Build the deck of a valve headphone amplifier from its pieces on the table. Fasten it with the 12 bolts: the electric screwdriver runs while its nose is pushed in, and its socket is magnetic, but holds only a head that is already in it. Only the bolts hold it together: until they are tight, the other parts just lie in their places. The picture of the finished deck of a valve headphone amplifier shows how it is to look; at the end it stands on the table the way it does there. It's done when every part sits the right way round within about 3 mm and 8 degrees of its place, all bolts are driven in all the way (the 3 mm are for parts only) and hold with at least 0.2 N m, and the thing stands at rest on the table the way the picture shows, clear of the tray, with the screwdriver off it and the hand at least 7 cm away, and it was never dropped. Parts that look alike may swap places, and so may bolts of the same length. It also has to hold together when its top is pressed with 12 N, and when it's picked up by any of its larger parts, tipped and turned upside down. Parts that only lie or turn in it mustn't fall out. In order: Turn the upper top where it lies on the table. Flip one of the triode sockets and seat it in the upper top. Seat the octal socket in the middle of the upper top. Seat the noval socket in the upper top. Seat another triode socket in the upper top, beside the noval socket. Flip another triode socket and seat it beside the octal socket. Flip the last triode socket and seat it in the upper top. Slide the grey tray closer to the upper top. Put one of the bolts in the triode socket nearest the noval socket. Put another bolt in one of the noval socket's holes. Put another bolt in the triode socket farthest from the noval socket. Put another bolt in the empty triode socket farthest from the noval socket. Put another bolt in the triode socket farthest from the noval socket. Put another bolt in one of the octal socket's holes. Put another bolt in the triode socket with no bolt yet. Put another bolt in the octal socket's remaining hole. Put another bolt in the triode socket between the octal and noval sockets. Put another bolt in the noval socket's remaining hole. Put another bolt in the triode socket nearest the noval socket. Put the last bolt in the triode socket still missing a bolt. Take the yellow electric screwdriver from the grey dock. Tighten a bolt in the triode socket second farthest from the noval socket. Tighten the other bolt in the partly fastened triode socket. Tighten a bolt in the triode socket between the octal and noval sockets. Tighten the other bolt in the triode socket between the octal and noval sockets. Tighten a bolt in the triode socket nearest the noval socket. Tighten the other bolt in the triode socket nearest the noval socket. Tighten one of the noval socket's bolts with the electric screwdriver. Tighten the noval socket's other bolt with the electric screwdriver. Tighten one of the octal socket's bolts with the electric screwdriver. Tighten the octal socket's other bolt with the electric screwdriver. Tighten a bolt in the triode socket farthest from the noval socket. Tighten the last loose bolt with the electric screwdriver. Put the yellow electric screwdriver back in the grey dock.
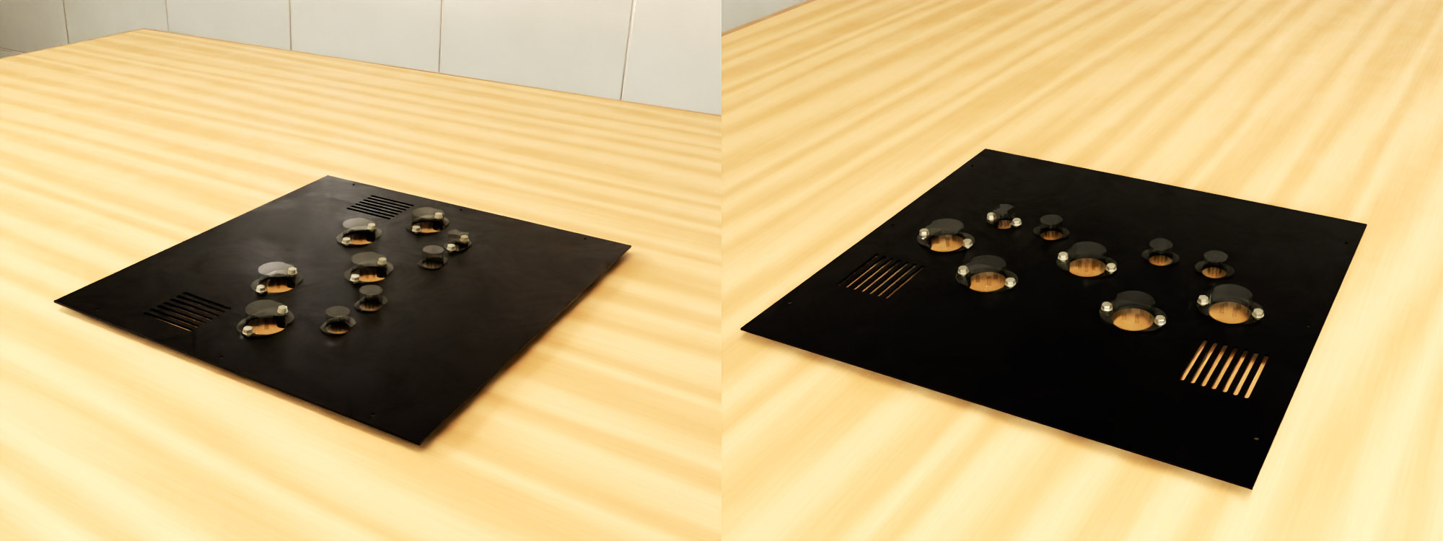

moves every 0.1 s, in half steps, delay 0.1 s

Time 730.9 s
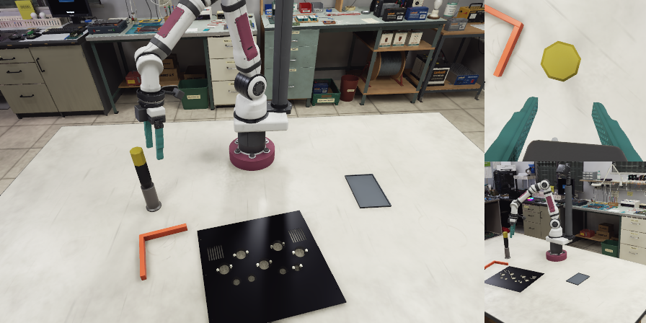C537 R432621423486599490440500580061

R488548477500518500500
R479556470500520500500
R471548469498514500500
R468534473498508502500
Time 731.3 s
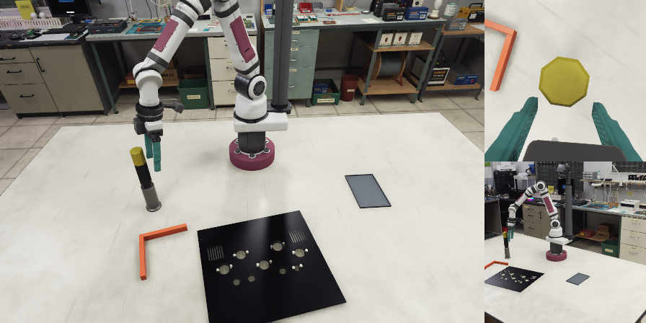C537 R429630419486599492450500587061

R468522479498504502500
R473516483
R483508490
hold
